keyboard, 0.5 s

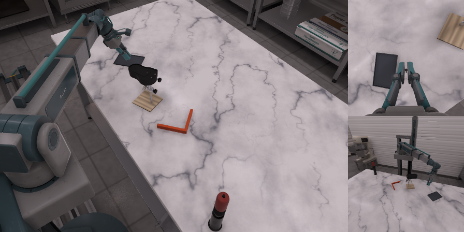R -231 855 1115, 45 89 5, -9 11 -99, 6. Base. Camera 972, 0 76 65, 100 0 0

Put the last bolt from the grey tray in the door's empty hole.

> d27 r71 s86 k2 q2 l26 x6
